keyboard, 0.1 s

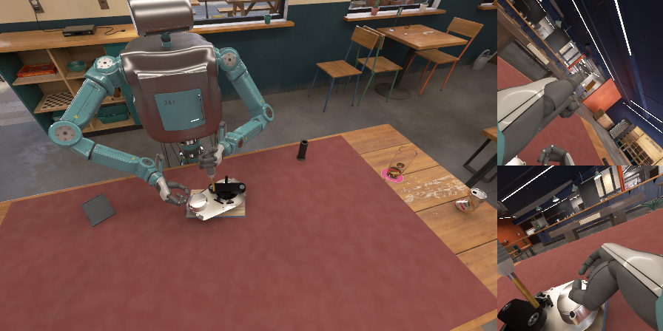R -234 745 562, 91 41 2, 5 -4 -100, 5, tips 18 33 107, 18 61 108, 7 44 74. L -198 567 587, -92 -12 -36, -38 10 92, 0, tips 66 -95 80, 22 -42 76, 5 -42 75. Base. Camera 850, 0 71 70, 100 -1 0

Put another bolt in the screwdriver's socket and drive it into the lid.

L> s1
